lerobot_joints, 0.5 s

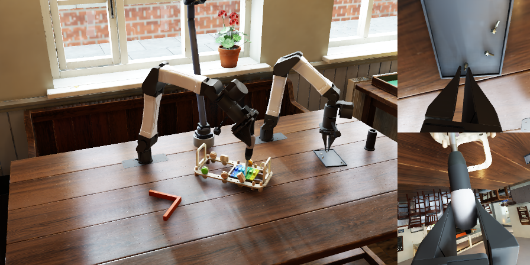R joints 46 10 89 32 90 0, 391 41 191, 52 55 -65, -72 69 0, 34. L joints -50 6 122 52 90 102, 278 492 19, 0 -1 -100, -47 -88 1, 10. Camera 1708 -642 952, -84 30 -44, 34 94 -1
{"right_j1.pos": 45.9, "right_j2.pos": 10.5, "right_j3.pos": 88.9, "right_j4.pos": 31.6, "right_j5.pos": 89.7, "right_j6.pos": -0.2, "right_grip.pos": 45, "left_j1.pos": -50.1, "left_j2.pos": 6.4, "left_j3.pos": 121.6, "left_j4.pos": 52.2, "left_j5.pos": 89.8, "left_j6.pos": 101.8, "left_grip.pos": 13}

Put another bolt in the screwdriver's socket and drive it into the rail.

{"right_j1.pos": 45.9, "right_j2.pos": 3.1, "right_j3.pos": 100.7, "right_j4.pos": 21.7, "right_j5.pos": 89.8, "right_j6.pos": -0.1, "right_grip.pos": 32, "left_j1.pos": -50.2, "left_j2.pos": 6.7, "left_j3.pos": 122.4, "left_j4.pos": 51.1, "left_j5.pos": 89.8, "left_j6.pos": 101.7, "left_grip.pos": 13}
